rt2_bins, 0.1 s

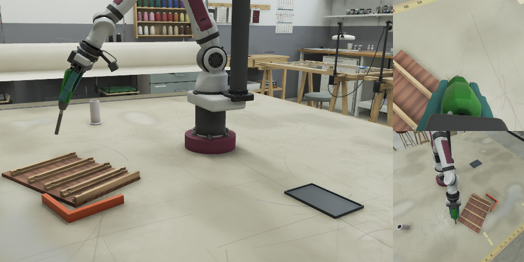R 433 -113 185, 47 -21 -85, -46 -89 -3, 29. Camera 574 1058 379, -43 -87 -26, -90 44 0

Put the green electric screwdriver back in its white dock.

0 120 111 132 131 131 126 255
